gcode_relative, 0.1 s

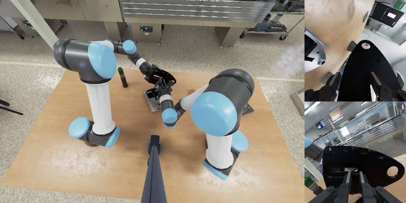R 404 -18 217, 97 18 -18, 8 -90 -44, 17. L 447 13 189, -63 -75 -20, 24 -44 87, 66. Camera -95 5 846, 48 4 -88, 8 -100 0

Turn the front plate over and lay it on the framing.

T1 G91 G1 X0.0 Y0.0 Z0.0 A0.0 B0.0 C0.0 S0.1
T2 G91 G1 X1.4 Y0.0 Z-0.2 A0.0 B0.0 C0.0 S77.9
